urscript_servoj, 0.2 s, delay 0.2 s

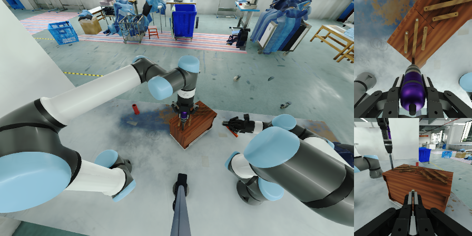R joints -38 -18 138 53 31 22, 380 -236 234, 17 97 -20, 98 -17 -3, 2. L joints 40 -6 94 87 90 40, 314 31 360, -1 1 -100, 0 -100 -1, 36. Camera -87 11 856, 60 9 -80, 15 -99 0
servoj([-0.6658, -0.3098, 2.4028, 0.9255, 0.5361, 0.3797]) # right
rq_move(248) # right
servoj([0.7005, -0.1039, 1.6362, 1.5185, 1.5737, 0.7007]) # left
rq_move(149) # left

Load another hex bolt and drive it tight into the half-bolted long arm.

servoj([-0.5464, -0.2855, 2.4180, 0.9690, 0.4068, 0.3823]) # right
rq_move(251) # right
servoj([0.6989, -0.1028, 1.6485, 1.5311, 1.5739, 0.6987]) # left
rq_move(178) # left
